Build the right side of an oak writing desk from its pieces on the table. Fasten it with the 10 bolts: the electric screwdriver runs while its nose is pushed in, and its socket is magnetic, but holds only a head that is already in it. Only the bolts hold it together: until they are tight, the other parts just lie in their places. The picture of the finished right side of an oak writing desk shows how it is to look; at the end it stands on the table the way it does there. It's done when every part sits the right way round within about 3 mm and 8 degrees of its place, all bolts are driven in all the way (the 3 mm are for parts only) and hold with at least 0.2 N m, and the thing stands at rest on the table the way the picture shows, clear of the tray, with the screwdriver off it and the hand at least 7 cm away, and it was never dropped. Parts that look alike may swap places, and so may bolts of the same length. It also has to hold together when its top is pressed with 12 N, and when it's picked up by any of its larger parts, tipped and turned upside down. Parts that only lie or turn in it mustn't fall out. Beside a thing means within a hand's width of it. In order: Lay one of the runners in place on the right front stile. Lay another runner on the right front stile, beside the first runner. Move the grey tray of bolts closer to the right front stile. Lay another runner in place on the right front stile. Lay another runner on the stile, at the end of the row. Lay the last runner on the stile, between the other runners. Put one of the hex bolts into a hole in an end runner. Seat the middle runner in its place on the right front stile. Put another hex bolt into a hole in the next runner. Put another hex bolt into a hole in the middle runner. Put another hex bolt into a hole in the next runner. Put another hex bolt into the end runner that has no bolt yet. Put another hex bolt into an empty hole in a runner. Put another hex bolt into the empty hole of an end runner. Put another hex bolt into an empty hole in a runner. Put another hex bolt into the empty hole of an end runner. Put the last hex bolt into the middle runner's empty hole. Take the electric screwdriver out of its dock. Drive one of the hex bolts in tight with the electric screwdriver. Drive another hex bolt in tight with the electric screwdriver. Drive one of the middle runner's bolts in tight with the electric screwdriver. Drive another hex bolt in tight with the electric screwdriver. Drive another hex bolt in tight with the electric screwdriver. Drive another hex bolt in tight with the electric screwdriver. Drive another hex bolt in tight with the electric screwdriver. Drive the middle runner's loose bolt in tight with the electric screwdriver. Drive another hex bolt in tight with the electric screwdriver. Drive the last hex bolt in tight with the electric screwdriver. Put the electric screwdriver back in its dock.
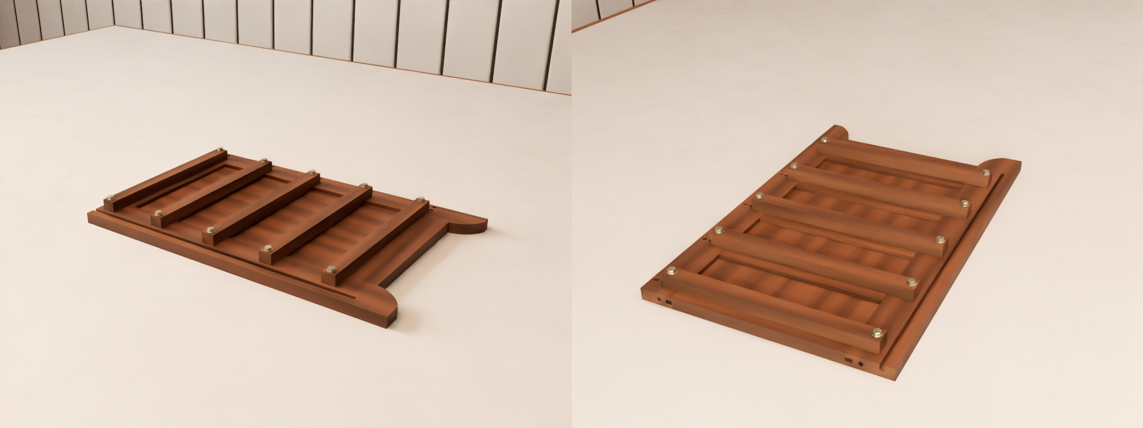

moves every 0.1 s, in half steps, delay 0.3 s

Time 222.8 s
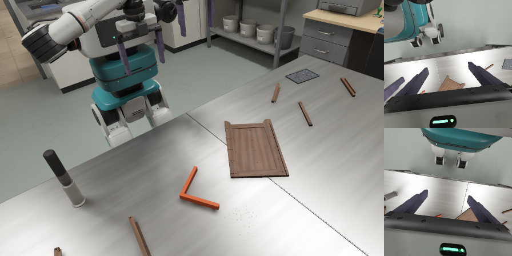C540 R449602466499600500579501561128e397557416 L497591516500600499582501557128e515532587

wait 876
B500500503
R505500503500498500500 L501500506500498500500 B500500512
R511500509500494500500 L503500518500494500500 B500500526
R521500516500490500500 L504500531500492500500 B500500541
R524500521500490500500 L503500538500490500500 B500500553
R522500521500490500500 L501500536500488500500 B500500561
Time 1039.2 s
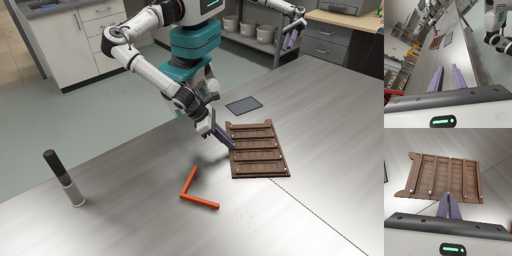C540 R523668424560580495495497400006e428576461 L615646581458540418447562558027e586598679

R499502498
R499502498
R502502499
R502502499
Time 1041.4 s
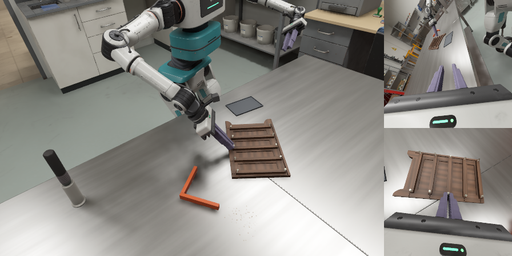C540 R523669424560580495495497400006e428579461 L615646581458540418447562558027e586599680

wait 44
R500502500
R500504500500500500514
R500504500500500500508
hold
hold
hold
R498484501
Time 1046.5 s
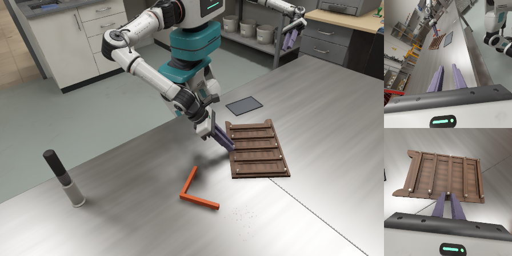C540 R523670424560580495495497400020e428579461 L615646581458540418447562558027e586599680

R498460501
R498450501
R499454498
R499470498
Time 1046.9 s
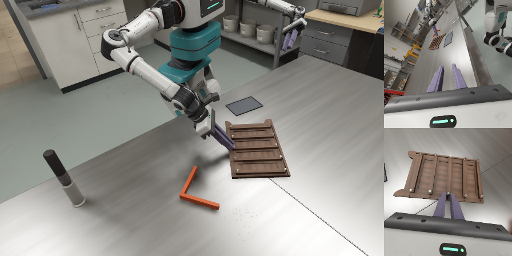C540 R522667425560580495495497400014e427579462 L615646581458540419447562558027e586599680

hold
hold
hold
R500500500
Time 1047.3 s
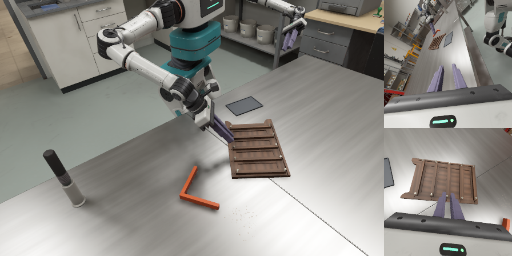C540 R522659424560580495495497400014e423578464 L615646581458540418447562558027e586599680

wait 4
R497500500500502500500 B500500497
R486500498500504500500 L500500490500502500500 B500500485
R464500493500506500500 L498500468500506500500 B500500468
R439502488500510500500 L495500450500512500500 B500500453
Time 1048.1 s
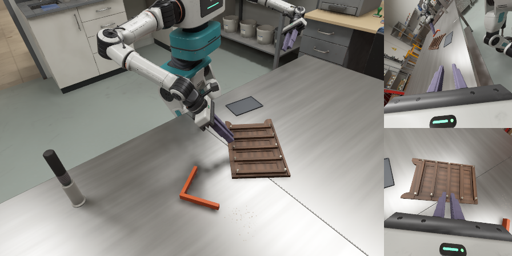C540 R522659424560580495494497400014e423578464 L615646581458540419447562558027e586599680

R428502491500512500500 L490500445500514500500 B500500442
R436500497500510500500 L489500453500510500500 B500500436
R456498499500508500500 L491500466501506499500 B500500436
R480500501 B500500441
